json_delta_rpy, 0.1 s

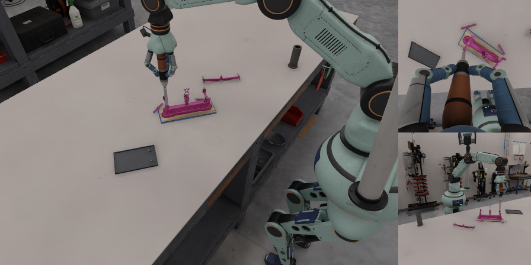R 602 172 232, -2 2 -100, -59 -81 -1, 22, tips 0 -25 145, 15 7 144, -14 7 144. Base. Camera -13 787 836, 42 -55 -73, -80 -60 -1

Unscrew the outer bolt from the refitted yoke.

{"arm": {"position": {"x": -0.1, "y": 0.7, "z": 0.5}, "rotation": {"roll": 0.1, "pitch": -0.1, "yaw": -6.1}, "grip": 0.05}}
